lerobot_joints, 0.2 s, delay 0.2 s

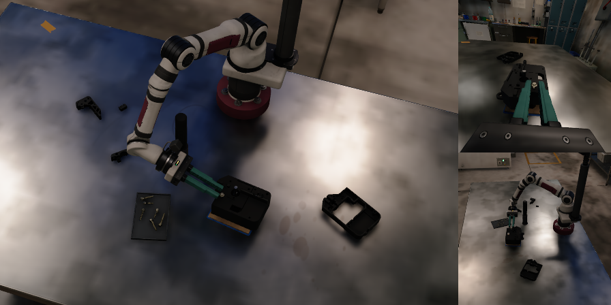R joints 26 63 90 35 101 -6, 420 39 95, 13 95 -27, 99 -14 0, 15. Camera 1371 277 1568, -59 -13 -80, -29 96 5
{"j1.pos": 26.3, "j2.pos": 63.4, "j3.pos": 90.1, "j4.pos": 35.1, "j5.pos": 101.2, "j6.pos": -6.0, "grip.pos": 18}

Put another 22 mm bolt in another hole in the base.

{"j1.pos": 28.6, "j2.pos": 58.5, "j3.pos": 90.1, "j4.pos": 31.1, "j5.pos": 101.6, "j6.pos": -11.8, "grip.pos": 18}
